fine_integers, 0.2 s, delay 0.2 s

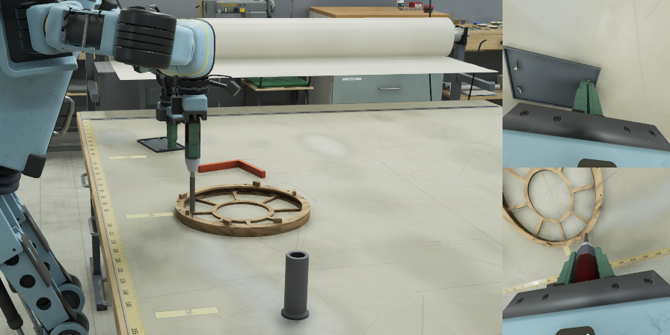R 338 -275 178, 0 0 -100, -8 -100 0, 32. L 400 382 15, 0 0 -100, 26 -96 0, 2. Base. Camera 29 -1913 620, 25 93 -28, 97 -25 2
33806,-27469,17771,31356,-1327,-11,3177,40009,38185,1500,-31115,-4186,22,159,0,0,0

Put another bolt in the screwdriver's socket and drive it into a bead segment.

33793,-27523,17672,31356,-1319,-24,0,39972,38298,1309,-31052,-4190,69,40,0,1,0
